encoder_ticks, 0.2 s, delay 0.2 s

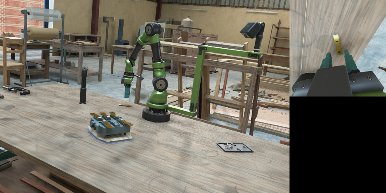R joints 53 10 -52 136 2 45 -67, -59 -269 74, 0 0 -100, -86 -51 0, 39. Camera 1481 820 532, -83 -51 -23, -54 83 10
2652,2166,1456,3592,2069,2562,1283,39

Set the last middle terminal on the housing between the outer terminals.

2666,2216,1437,3614,2166,2515,1183,39
